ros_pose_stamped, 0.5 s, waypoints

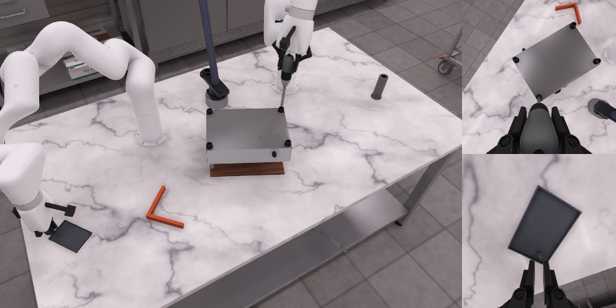R 332 -768 58, 0 0 -100, 90 -43 0, 12. L 330 102 363, 17 -29 -94, -85 -52 1, 36. Camera 1110 -552 1049, -58 33 -75, 49 87 0
right_pose: {position: {x: 0.3322, y: -0.7681, z: 0.0585}, orientation: {x: 0.845, y: 0.535, z: -0.003, w: 0.001}}
right_gripper: {position: 0.0121}
left_pose: {position: {x: 0.3302, y: 0.1015, z: 0.3626}, orientation: {x: 0.859, y: -0.481, z: 0.148, w: 0.088}}
left_gripper: {position: 0.0360}

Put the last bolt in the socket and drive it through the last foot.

right_pose: {position: {x: 0.3415, y: -0.7473, z: 0.0374}, orientation: {x: 0.845, y: 0.535, z: -0.003, w: 0.001}}
left_pose: {position: {x: 0.3302, y: 0.1016, z: 0.3637}, orientation: {x: 0.859, y: -0.481, z: 0.148, w: 0.088}}
left_gripper: {position: 0.0000}
